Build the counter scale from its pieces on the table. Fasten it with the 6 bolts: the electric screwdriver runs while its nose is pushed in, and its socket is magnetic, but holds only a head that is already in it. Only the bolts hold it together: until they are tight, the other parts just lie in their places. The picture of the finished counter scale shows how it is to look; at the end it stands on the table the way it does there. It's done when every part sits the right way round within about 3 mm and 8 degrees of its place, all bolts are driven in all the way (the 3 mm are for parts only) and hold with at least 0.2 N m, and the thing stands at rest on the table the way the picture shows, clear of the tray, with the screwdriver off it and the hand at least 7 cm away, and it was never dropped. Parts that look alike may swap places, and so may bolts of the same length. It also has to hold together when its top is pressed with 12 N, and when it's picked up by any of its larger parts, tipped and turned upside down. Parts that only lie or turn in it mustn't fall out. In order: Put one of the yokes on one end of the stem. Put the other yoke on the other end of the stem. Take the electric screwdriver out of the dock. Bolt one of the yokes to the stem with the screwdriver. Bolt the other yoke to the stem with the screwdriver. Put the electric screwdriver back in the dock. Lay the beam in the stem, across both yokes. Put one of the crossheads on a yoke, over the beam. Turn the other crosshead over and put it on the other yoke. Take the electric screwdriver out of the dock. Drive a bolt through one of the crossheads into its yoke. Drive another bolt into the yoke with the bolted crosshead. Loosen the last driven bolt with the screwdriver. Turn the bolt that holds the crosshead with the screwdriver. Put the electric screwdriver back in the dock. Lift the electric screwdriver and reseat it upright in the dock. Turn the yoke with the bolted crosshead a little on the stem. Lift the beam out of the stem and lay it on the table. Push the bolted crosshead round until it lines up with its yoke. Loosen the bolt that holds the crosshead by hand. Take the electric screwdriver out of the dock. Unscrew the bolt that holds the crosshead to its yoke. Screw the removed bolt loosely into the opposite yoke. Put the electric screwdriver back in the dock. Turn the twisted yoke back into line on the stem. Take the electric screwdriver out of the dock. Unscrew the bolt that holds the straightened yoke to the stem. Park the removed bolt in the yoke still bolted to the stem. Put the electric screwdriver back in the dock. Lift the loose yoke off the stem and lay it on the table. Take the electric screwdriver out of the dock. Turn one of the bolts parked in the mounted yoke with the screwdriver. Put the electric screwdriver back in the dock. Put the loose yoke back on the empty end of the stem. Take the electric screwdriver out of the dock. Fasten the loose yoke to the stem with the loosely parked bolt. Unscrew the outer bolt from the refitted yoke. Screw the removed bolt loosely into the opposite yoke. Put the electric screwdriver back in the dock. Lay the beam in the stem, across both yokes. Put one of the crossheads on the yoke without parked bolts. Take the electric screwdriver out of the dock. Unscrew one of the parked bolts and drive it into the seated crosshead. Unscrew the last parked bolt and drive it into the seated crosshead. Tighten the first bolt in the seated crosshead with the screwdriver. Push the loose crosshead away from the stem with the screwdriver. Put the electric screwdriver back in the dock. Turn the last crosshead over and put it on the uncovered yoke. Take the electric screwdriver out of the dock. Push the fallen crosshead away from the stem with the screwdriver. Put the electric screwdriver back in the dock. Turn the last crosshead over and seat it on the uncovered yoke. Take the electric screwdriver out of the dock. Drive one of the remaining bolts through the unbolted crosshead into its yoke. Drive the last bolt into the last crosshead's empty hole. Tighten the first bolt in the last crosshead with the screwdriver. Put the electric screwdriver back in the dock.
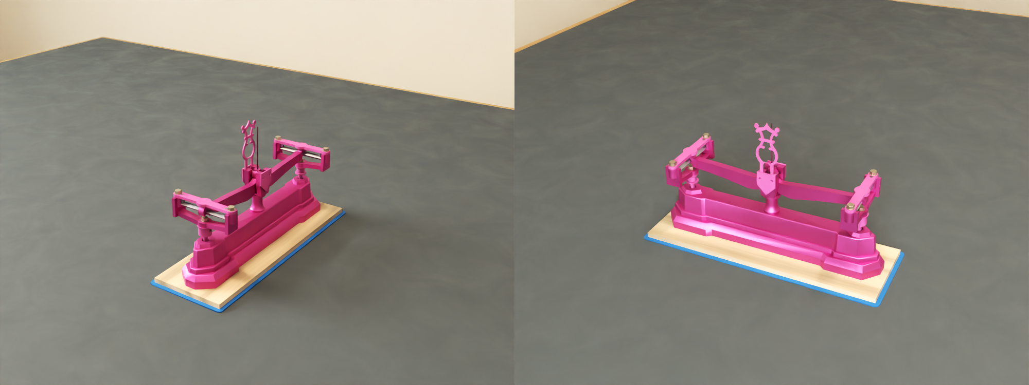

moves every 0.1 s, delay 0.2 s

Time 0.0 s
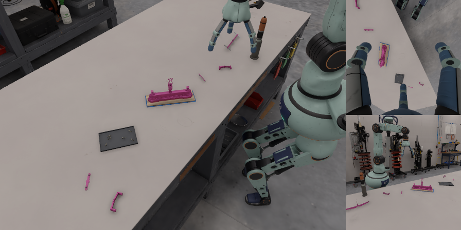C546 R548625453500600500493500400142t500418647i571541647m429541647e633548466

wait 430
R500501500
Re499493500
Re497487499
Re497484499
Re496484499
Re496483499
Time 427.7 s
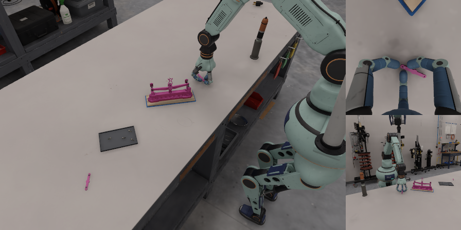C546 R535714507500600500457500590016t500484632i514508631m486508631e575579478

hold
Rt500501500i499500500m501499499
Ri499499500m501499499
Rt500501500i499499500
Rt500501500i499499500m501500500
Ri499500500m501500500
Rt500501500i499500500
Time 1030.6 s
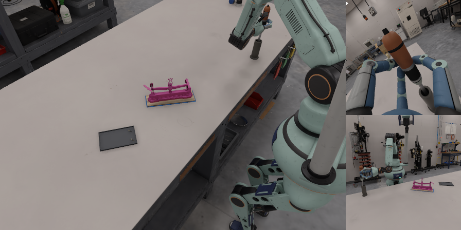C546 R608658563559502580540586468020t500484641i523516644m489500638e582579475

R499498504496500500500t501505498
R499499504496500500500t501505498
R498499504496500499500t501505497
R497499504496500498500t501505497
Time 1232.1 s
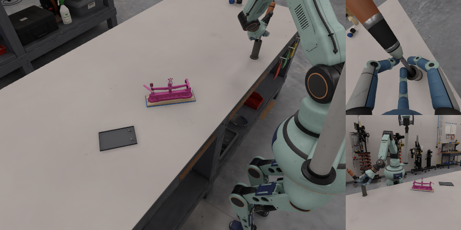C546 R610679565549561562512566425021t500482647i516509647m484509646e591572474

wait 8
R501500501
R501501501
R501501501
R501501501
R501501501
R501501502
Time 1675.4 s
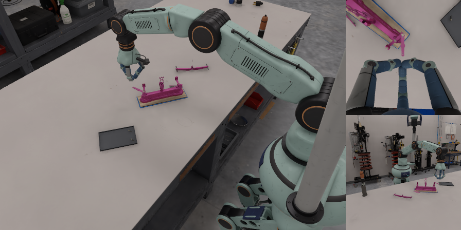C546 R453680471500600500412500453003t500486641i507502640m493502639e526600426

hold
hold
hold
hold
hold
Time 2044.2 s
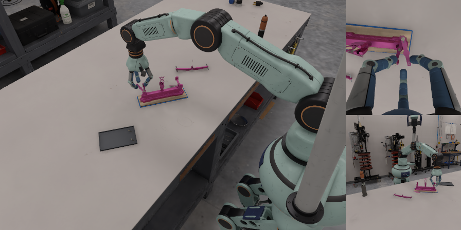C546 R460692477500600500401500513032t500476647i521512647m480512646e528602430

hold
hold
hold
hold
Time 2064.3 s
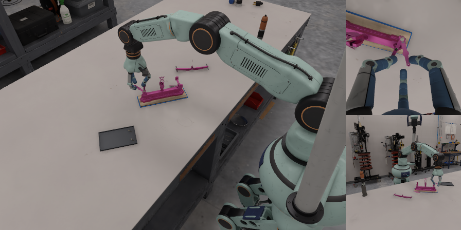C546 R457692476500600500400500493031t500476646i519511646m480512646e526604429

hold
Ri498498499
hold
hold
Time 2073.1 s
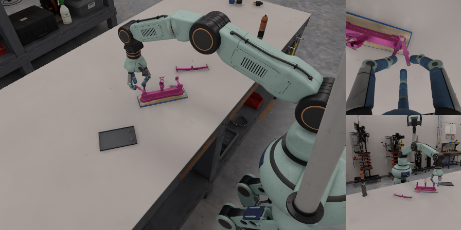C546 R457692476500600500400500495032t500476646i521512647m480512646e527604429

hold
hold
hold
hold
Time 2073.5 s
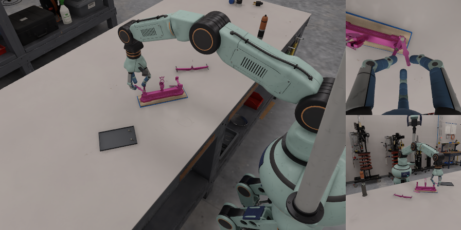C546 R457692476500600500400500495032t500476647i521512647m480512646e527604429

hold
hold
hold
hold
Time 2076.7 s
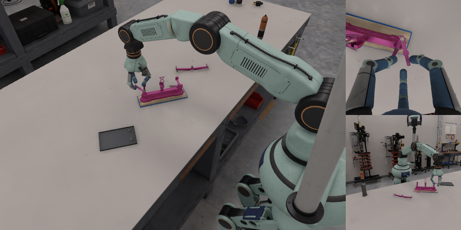C546 R457692476500600499400500496032t500476647i521512646m480512646e527604429

hold
hold
R501500501500501500500
hold
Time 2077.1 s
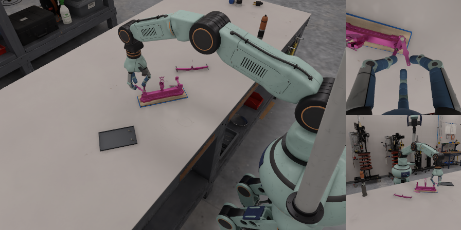C546 R457692476500600499400500496032t500476647i521512647m480512646e527604429

R501501501500501500500
hold
hold
R501500501t500499501i499499500
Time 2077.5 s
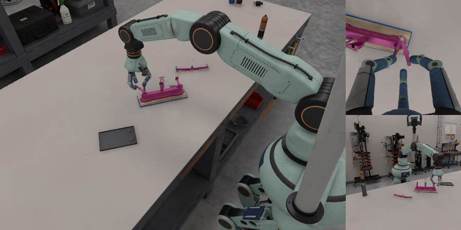C546 R458692476500600499400500498033t500474647i521512647m480512646e527604430

hold
Rt500501500
hold
Ri499498499
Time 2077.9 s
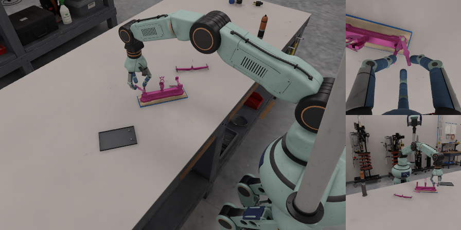C546 R458692476500600499400500498033t500474648i521513647m480512646e527604430

hold
Rt500501499
hold
Ri498498499
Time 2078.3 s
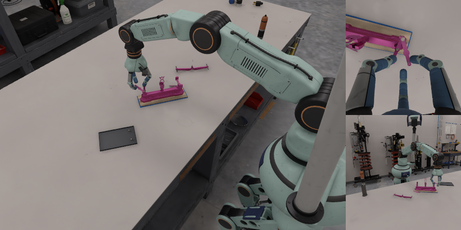C546 R458692476500600499400500498033t500475647i521513647m480512646e527604430

Rt500501500
hold
hold
hold
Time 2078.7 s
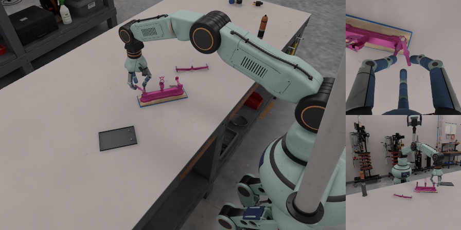C546 R458692476500600499400500498033t500475647i521512647m480512646e527604430

Rt500502499i498497499
hold
hold
Rt500501500
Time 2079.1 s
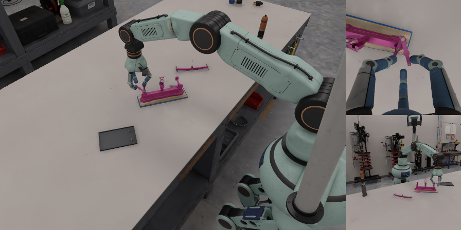C546 R458692476500600499400500498032t500476646i521512647m480512646e527604430

hold
hold
hold
hold
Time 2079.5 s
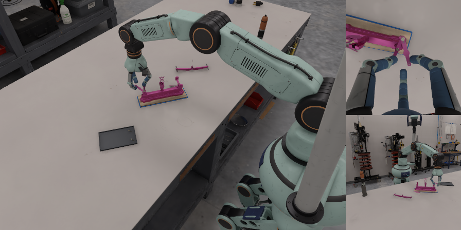C546 R458692476500600499400500498032t500477646i521512647m480512646e527604430

hold
hold
R500500501500501500500
R501500501
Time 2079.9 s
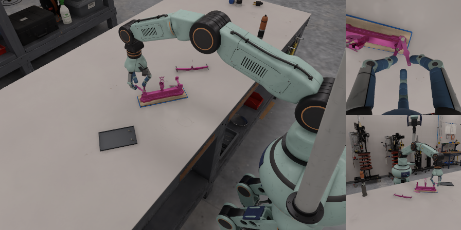C546 R458692476500600499400500498032t500477646i521512647m480512646e527604430

R501500501501501500500
R501500501t500499500i497497499
R501500501500501500500
hold
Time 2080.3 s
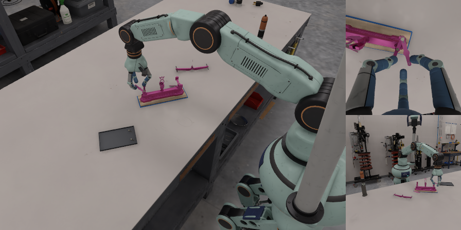C546 R458692476500600500400500500031t500477646i521512646m480512646e527603429

Ri497498500
Rt500499501
hold
hold
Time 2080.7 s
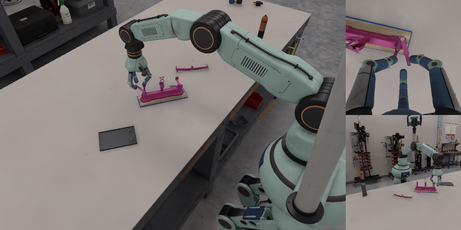C546 R458692476500600500400500501031t500477646i521512647m480512646e527603430

hold
hold
Ri497498498
hold
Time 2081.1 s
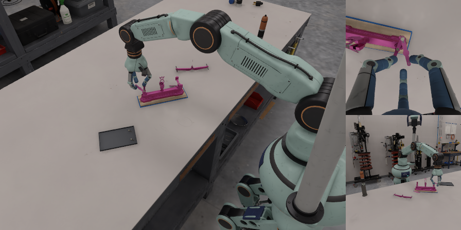C546 R458692476500600500400500501031t500476647i521512647m480512646e527603430

Ri499499499
hold
Ri500500499
Rt500498500
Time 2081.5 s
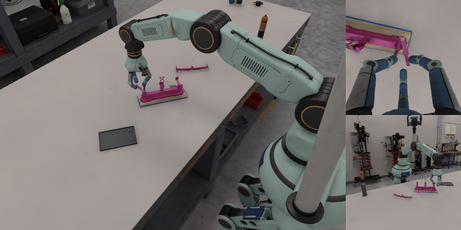C546 R458692476500600500400500501031t500477647i520511646m480512646e527603430

hold
hold
hold
Ri500500501
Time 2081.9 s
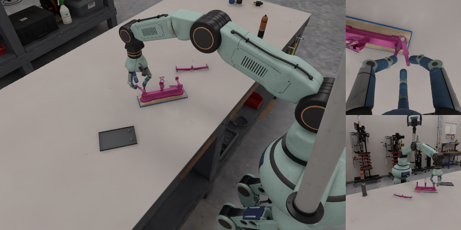C546 R458692476500600500400500501031t500476646i520511646m480512646e527603430

hold
hold
hold
hold
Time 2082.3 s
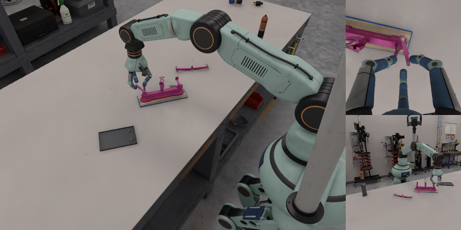C546 R458692476500600500400500501032t500476646i521512647m480512646e527603430

R500501501
hold
R501501501500501500500t500500501
hold
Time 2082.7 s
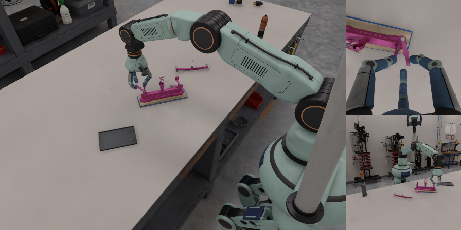C546 R458692476500600500400500501032t500475646i521512647m480512646e527603430

R501501500500501500500
Rt500499500
R500500501
hold
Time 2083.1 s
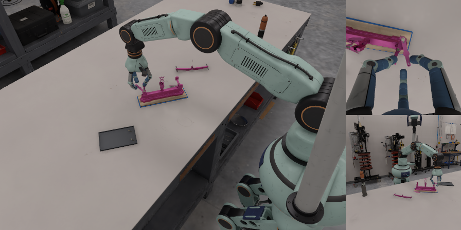C546 R459692476500600500400500503032t500476647i521512647m480512646e527603430

hold
Ri500500499
hold
Rt500500499
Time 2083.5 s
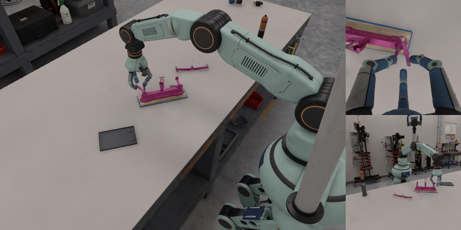C546 R459692477500600500400500503032t500476647i521512647m480512646e527603430

hold
hold
Rt500501500
Ri499499500
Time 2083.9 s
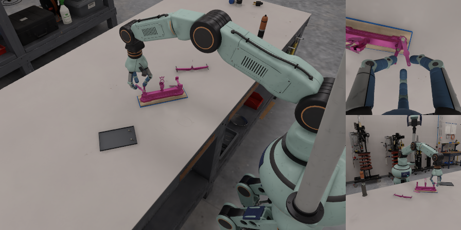C546 R459692477500600500400500503032t500476646i521512646m480512646e527603430

hold
hold
Ri499499500
hold
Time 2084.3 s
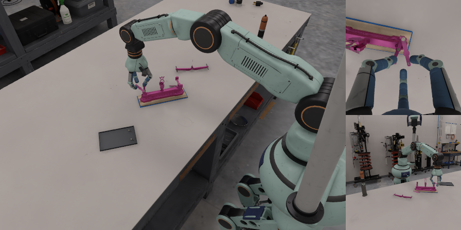C546 R459692477500600500400500503032t500476646i521512646m480512646e527603430

Rt500501500
Ri499499500
hold
Rt500501500
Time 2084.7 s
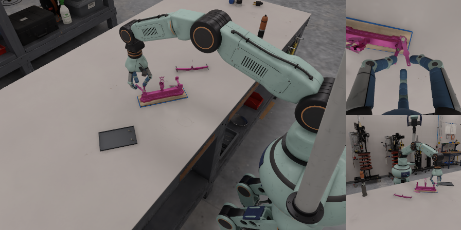C546 R459692477500600500400500503032t500476646i521512647m480512646e527603430

hold
hold
hold
hold
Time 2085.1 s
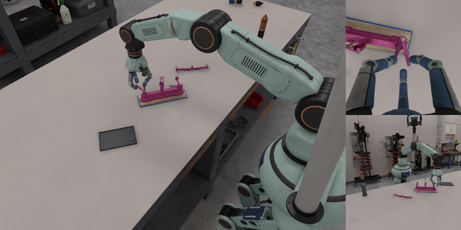C546 R459692477500600500400500503032t500476647i521512647m480512646e527603430

R500501501500501500500
hold
R501500501500501500500
hold
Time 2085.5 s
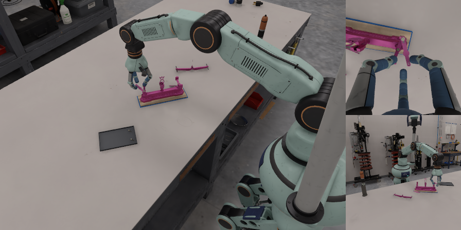C546 R459692477500600500400500504032t500476647i521512647m480512646e527603430

hold
R500501500500500500500
hold
hold
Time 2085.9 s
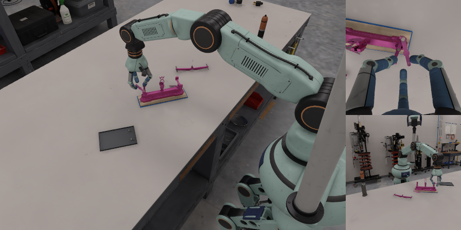C546 R459692477500600500400500505032t500476647i521512647m480512646e527603430

R500500501
Ri499499499
Rt500499500
hold
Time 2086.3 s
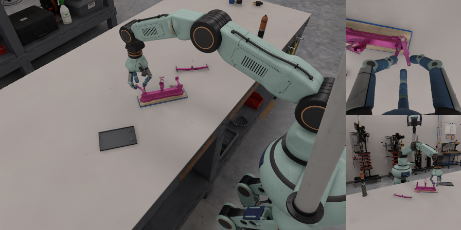C546 R459692477500600500400500505032t500477647i521512647m480512646e527603430

hold
hold
hold
hold
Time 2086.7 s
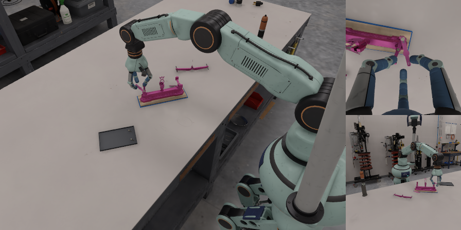C546 R459692477500600500400500505032t500476646i521512646m480512646e527603430

hold
hold
hold
Rt500500501
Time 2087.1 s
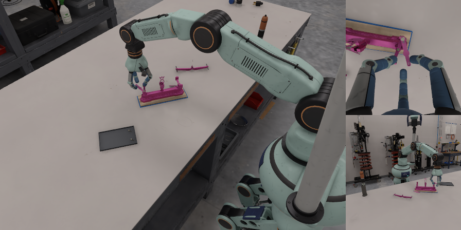C546 R459692477500600500400500505032t500476646i521512646m480512646e527603430

hold
hold
hold
Rt500500499i498499500
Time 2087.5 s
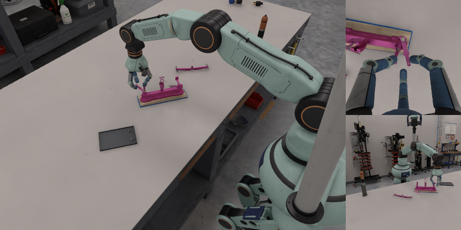C546 R459692477500600500400500505032t500476647i521512646m480512646e527603430

hold
hold
hold
hold
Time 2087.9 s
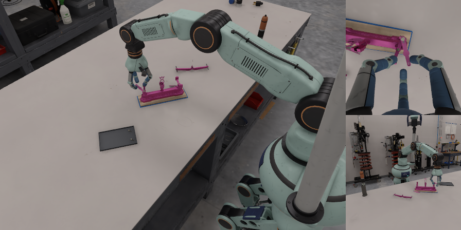C546 R459692477500600500400500505032t500476646i521512647m480512646e527603430

R501500501500501500500
hold
R501500501500501500500
R501500501500502500500
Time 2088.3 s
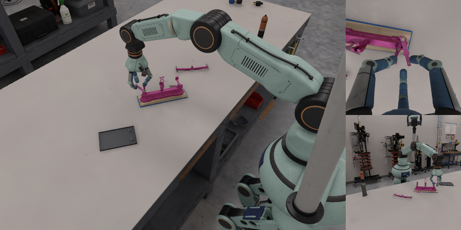C546 R459692477500600500400500506032t500476646i521512647m480512646e527603430

R500501501500501500500
Ri498498499
R500500500t500500501
hold
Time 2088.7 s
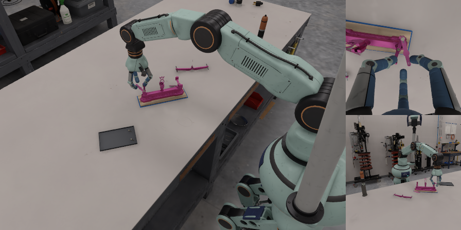C546 R459692477500600500400500507032t500476646i521512647m480512646e527603430

Ri499499499
hold
hold
hold
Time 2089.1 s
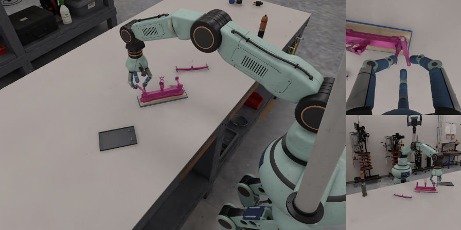C546 R459692477500600500400500507032t500476647i521512647m480512646e527603430

Rt500500499
hold
hold
hold
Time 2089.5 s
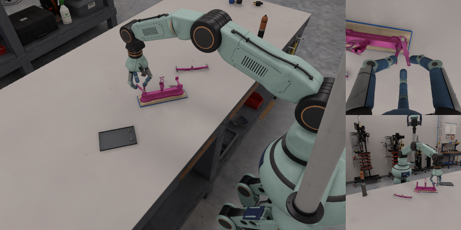C546 R459692477500600500400500507032t500476646i521512646m480512646e527603430

hold
Rt500501500
hold
hold
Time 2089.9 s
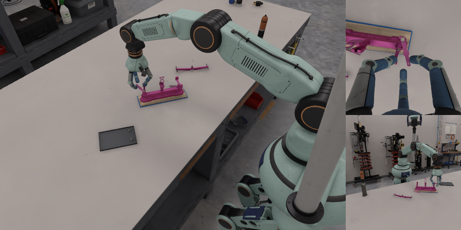C546 R459692477500600500400500507032t500476646i521512646m480512646e527603430

hold
hold
hold
hold
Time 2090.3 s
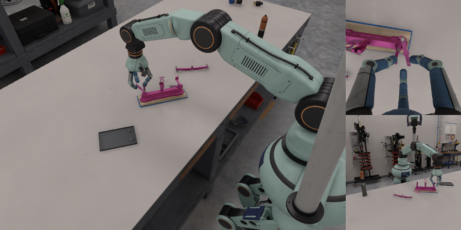C546 R459692477500600500400500507032t500476646i521512646m480512646e527603430

hold
hold
R501500501
R501500501500501500500
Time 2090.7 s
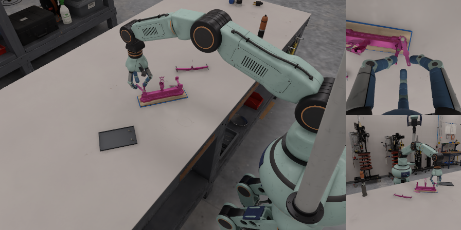C546 R459692477500600500400500507032t500476646i521512646m480512646e527603430

R501500501500502500500i499498500
Ri499498500
hold
hold
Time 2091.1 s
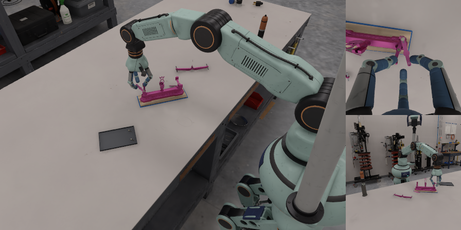C546 R459692477500600500400500509032t500476646i522512647m480512646e527603430

hold
Ri498498499
hold
Rt500500501
